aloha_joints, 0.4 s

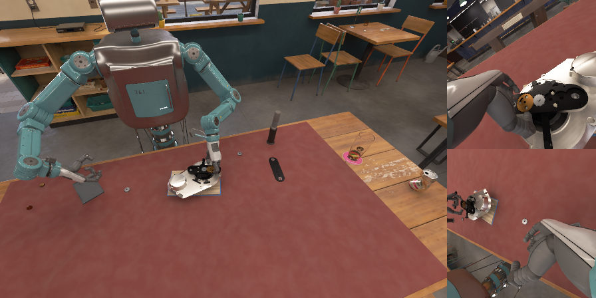R joints 43 55 -41 78 111 -92 43, 399 -271 157, -65 74 -17, 46 20 -87, 32, tips 15 14 109, 15 80 110, 6 43 74. L joints 26 38 -36 112 19 -72 57, 496 211 73, 3 -19 -98, -98 -18 0, 33, tips 16 -14 109, 15 -81 110, 6 -43 74. Torso joints 313. Base. Camera 1122 76 850, -67 21 -71, 29 96 1
[0.450, 0.665, -0.620, 1.954, 0.330, -1.255, 1.002, 0.34, 0.016, -0.014, 0.109, 0.015, -0.081, 0.110, 0.006, -0.043, 0.074, 0.747, 0.954, -0.710, 1.361, 1.929, -1.605, 0.751, 0.34, 0.015, 0.014, 0.109, 0.015, 0.080, 0.110, 0.006, 0.043, 0.074, 0.313, 0.000, 0.000, 0.000]

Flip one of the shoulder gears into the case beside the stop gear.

[0.461, 0.668, -0.615, 1.966, 0.342, -1.273, 0.999, 0.34, 0.016, -0.014, 0.108, 0.015, -0.081, 0.110, 0.006, -0.043, 0.074, 0.747, 0.954, -0.710, 1.361, 1.929, -1.605, 0.751, 0.34, 0.015, 0.014, 0.109, 0.015, 0.080, 0.109, 0.006, 0.044, 0.074, 0.313, 0.000, 0.000, 0.000]
